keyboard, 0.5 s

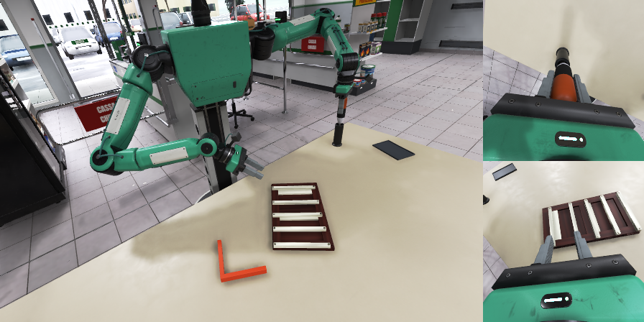R 12 506 690, 81 57 -10, -12 0 -99, 40. L 425 453 1051, 1 100 -1, -56 0 -83, 35. Base. Camera 643, -6 55 83, 99 11 0

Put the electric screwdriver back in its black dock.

R> a1 r2 w1 L> f11 x9
